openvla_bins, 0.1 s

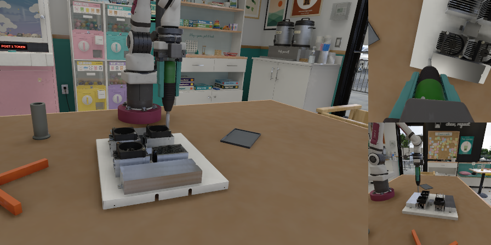R -44 -86 724, -4 95 30, -87 11 -48, 37. Camera 298, 5 -95 -30

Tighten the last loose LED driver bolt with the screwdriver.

128 127 127 128 128 128 87
